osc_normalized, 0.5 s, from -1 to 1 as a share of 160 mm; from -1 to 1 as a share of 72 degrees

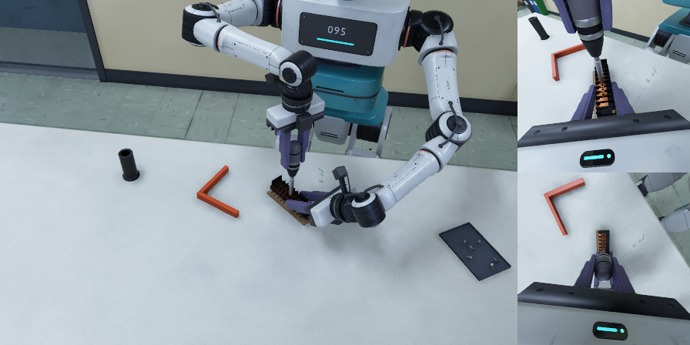R 466 -21 159, 0 1 -100, -76 66 0, 35. L 478 3 30, -43 -69 -57, -85 53 0, 38. Base. Camera 1307 172 961, -67 -23 -70, -32 95 0

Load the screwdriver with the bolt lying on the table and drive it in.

[-0.005, 0.006, -0.028, 0.000, 0.000, 0.000, 0.60, 0.000, 0.000, 0.000, 0.000, 0.000, 0.000, 0.56, 0.000, 0.000, 0.000]
